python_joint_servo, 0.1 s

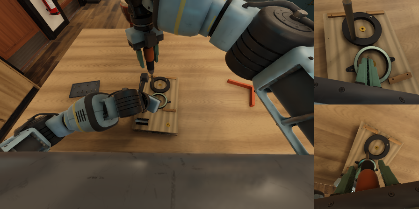R joints 126 -4 -83 55 -89 103 27, 569 37 190, -5 -6 -100, 54 -84 3, 52. L joints 78 27 -68 124 24 -83 -130, 484 15 49, 58 -33 -75, -50 -87 1, 2. Torso joints 350. Base. Camera 199 0 475, 51 1 -86, 1 -100 0
right.servo_j([2.197, -0.076, -1.450, 0.959, -1.551, 1.798, 0.478])
right.gripper.move(0.052)
left.servo_j([1.357, 0.463, -1.184, 2.159, 0.426, -1.440, -2.268])
left.gripper.move(0.002)
torso.move(0.350)
base.move(0.000, 0.000, 0.000)

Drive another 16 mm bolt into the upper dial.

right.servo_j([2.198, -0.079, -1.453, 0.940, -1.545, 1.802, 0.891])
left.servo_j([1.349, 0.462, -1.195, 2.131, 0.432, -1.439, -2.274])
left.gripper.move(0.000)
